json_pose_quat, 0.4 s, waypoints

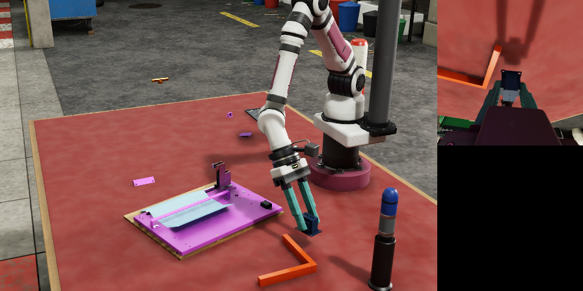R 250 276 821, -17 48 -86, -94 -34 0, 32. Camera 795 1218 1456, -31 -87 -38, -94 34 -2
{"arm": {"position": [0.250, 0.276, 0.821], "rotation": [0.152, -0.790, 0.554, 0.214], "gripper": 0.032}}

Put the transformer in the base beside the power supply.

{"arm": {"position": [0.290, 0.125, 0.837], "rotation": [0.149, -0.788, 0.559, 0.212], "gripper": 0.000}}
